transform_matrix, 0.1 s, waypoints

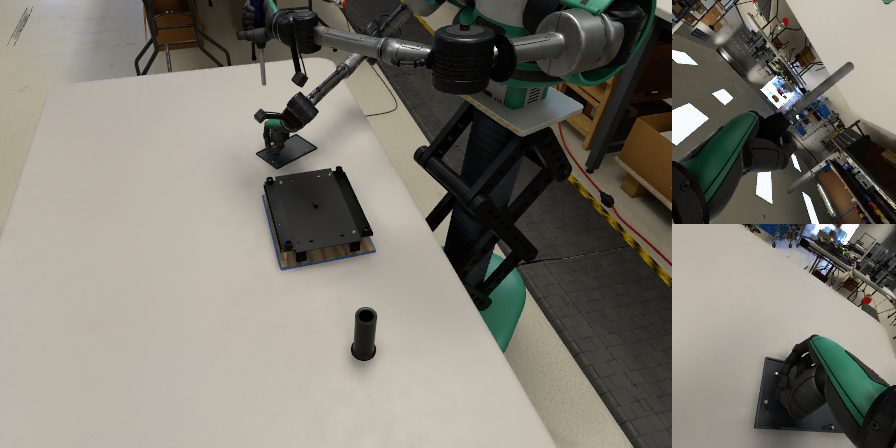R 463 -351 9, 21 -4 -98, -3 -100 3, 0, tips 18 40 105, 20 52 108, 7 45 63, -10 43 56, -22 42 51. L 538 -320 389, 79 -61 -6, 62 78 13, 0, tips 35 -64 102, 20 -38 67, 5 -37 67, -10 -33 63, -22 -32 60. Base. Camera 865 750 819, -36 -64 -68, -88 48 1
right matrix: 0.978 -0.034 0.207 0.463 -0.027 -0.999 -0.039 -0.351 0.208 0.032 -0.978 0.009; gripper: 0.000; thumb: 0.018 0.040 0.105; index: 0.020 0.052 0.108; middle: 0.007 0.045 0.063; ring: -0.010 0.043 0.056; little: -0.022 0.042 0.051
left matrix: 0.033 0.617 0.787 0.538 0.137 0.777 -0.615 -0.320 -0.990 0.128 -0.059 0.389; gripper: 0.000; thumb: 0.035 -0.064 0.102; index: 0.020 -0.038 0.067; middle: 0.005 -0.037 0.067; ring: -0.010 -0.033 0.063; little: -0.022 -0.032 0.060
base: 0.000 0.000 0.000

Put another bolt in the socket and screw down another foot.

right matrix: 0.977 -0.032 0.209 0.462 -0.024 -0.999 -0.041 -0.340 0.210 0.035 -0.977 0.018; thumb: 0.018 0.043 0.104; index: 0.019 0.049 0.105; ring: -0.010 0.042 0.056; little: -0.021 0.041 0.051
left matrix: 0.029 0.617 0.786 0.538 0.140 0.776 -0.614 -0.320 -0.990 0.128 -0.064 0.389; thumb: 0.035 -0.065 0.102; index: 0.021 -0.045 0.059; middle: 0.005 -0.046 0.059; ring: -0.010 -0.044 0.053; little: -0.022 -0.040 0.047
